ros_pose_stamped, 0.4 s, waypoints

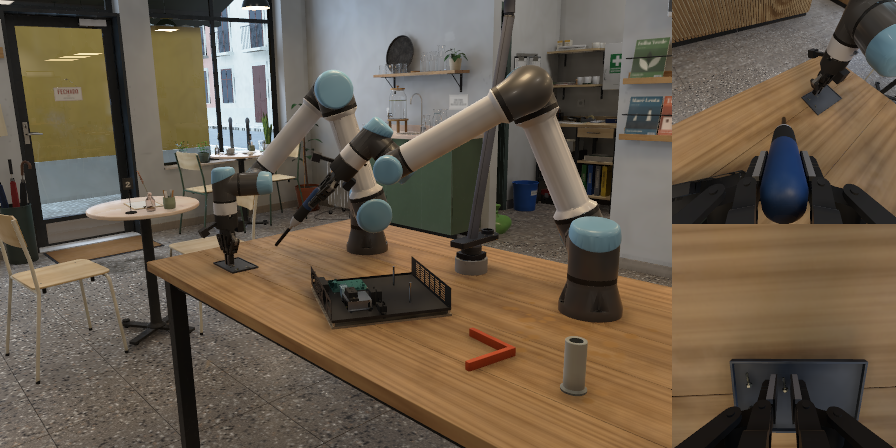R 537 -573 39, 0 1 -100, -5 -100 -1, 13. L 410 -251 258, 46 -52 -72, -64 -76 14, 32. Camera 1423 1109 567, -61 -76 -22, -78 63 -3
right_pose: {position: {x: 0.5368, y: -0.5726, z: 0.0395}, orientation: {x: -1.000, y: 0.027, z: 0.000, w: 0.003}}
right_gripper: {position: 0.0129}
left_pose: {position: {x: 0.4095, y: -0.2506, z: 0.2581}, orientation: {x: 0.880, y: -0.293, z: 0.323, w: 0.189}}
left_gripper: {position: 0.0323}

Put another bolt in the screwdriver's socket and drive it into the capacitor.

right_pose: {position: {x: 0.5368, y: -0.5726, z: 0.0375}, orientation: {x: -1.000, y: -0.009, z: 0.000, w: 0.003}}
right_gripper: {position: 0.0117}
left_pose: {position: {x: 0.4089, y: -0.2508, z: 0.2588}, orientation: {x: 0.880, y: -0.294, z: 0.323, w: 0.188}}
left_gripper: {position: 0.0000}
